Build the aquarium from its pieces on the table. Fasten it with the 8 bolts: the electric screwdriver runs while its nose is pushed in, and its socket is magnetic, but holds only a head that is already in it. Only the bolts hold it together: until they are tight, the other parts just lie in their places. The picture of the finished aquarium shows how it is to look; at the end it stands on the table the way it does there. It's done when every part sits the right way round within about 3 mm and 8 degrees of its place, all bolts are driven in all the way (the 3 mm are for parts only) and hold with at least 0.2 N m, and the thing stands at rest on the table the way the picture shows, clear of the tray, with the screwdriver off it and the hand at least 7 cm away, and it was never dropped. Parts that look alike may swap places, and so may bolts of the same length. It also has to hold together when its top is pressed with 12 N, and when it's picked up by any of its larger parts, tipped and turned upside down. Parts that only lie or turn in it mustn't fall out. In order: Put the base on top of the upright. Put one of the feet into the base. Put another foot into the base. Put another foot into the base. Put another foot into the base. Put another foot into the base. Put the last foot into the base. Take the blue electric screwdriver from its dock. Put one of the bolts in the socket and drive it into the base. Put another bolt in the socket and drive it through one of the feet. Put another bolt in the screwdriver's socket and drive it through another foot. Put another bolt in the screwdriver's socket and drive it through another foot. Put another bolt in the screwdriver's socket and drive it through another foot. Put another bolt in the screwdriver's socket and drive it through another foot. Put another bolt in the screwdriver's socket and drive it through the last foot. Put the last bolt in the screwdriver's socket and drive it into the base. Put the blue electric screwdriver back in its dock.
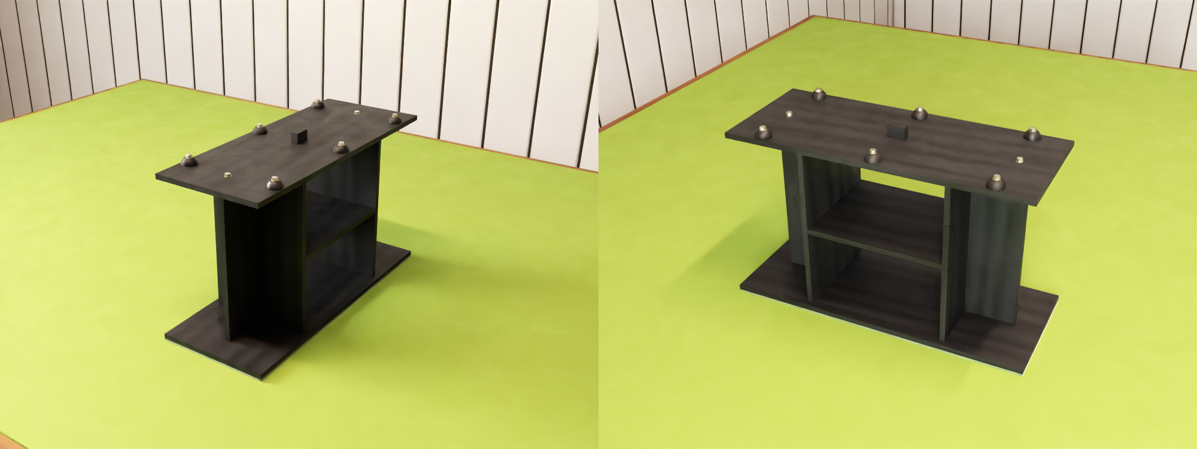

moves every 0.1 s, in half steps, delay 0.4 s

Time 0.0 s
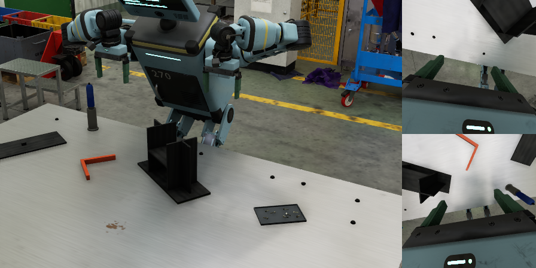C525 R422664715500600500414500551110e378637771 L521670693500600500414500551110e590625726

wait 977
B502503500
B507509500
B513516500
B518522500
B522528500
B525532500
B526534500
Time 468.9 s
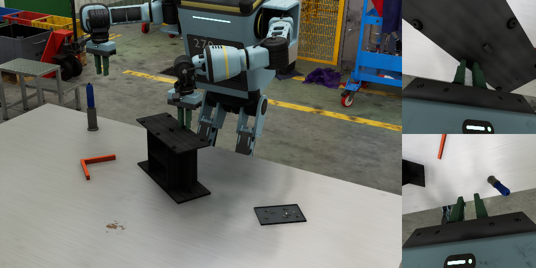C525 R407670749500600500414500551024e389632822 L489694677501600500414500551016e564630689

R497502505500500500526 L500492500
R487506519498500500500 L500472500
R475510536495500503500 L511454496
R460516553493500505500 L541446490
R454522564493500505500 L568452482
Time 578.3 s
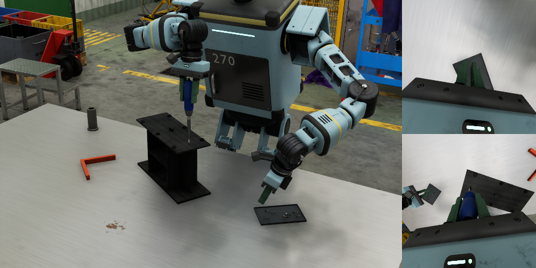C525 R492657643493599488413500549029e449622708 L551729609465591522550499587009e627656644

L500510500e495498497
L500506500
hold
L500502502
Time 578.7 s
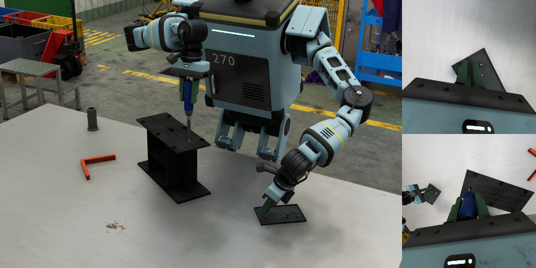C525 R492656643494599488413500549029e449622708 L552736608464590524554500584009e625659644

hold
hold
hold
hold
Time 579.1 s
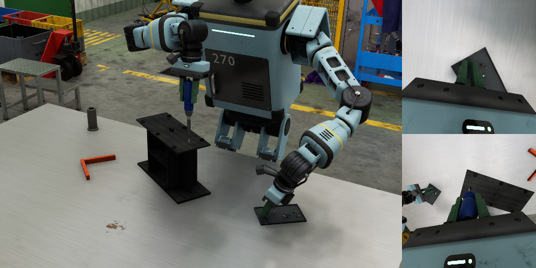C525 R492656643494599488413500549029e449622708 L552738608464590523554500584009e624659644

hold
Re500510500
Re505530497
Re511544494
Re515548493
Re519548492
Re521544494
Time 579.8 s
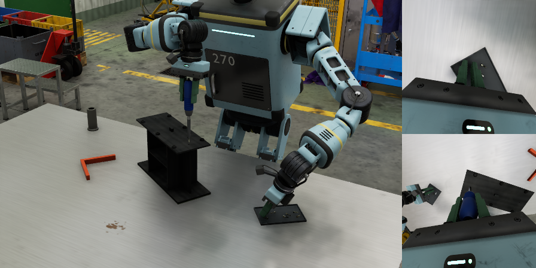C525 R492656643494599488413500549029e450625707 L552738609464590523554500584009e624659644

hold
Re508514500
hold
hold
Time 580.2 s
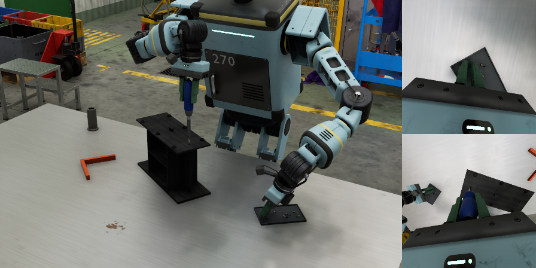C525 R492656643494599488413500549029e452632706 L552738609464590523554499584009e624659644

hold
hold
hold
hold
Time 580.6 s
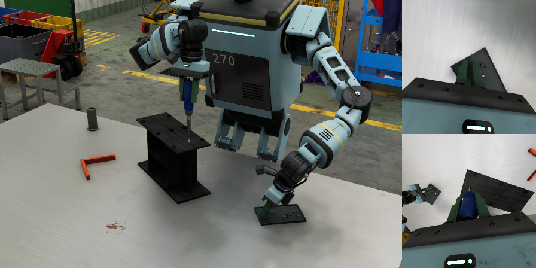C525 R492656643494599488413500549029e455636706 L552738608464590523554500584009e624659644

hold
hold
hold
hold
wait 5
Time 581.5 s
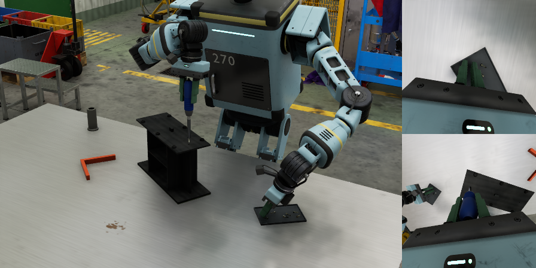C525 R492656643494599488413500549029e455636706 L552738609464590523554500584009e624659644

hold
hold
hold
hold
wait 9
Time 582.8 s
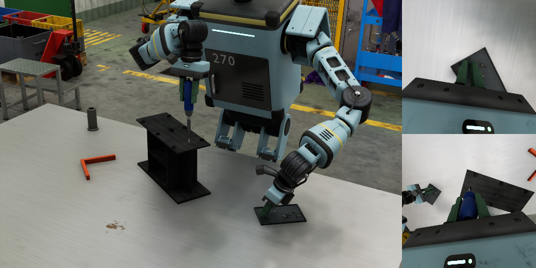C525 R492657643494599488413500549029e455636706 L552738609464590523554500584009e624659644

hold
hold
hold
hold
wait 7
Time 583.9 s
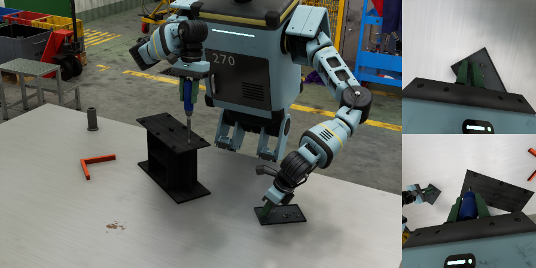C525 R492657643494599488413500549029e455636706 L552738609464590523554500584009e624659644

hold
hold
hold
hold
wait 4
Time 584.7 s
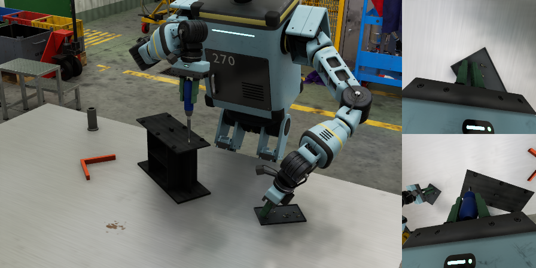C525 R492657643494599488413500549029e455636706 L552738609464590523554500584009e624659644

hold
hold
hold
hold
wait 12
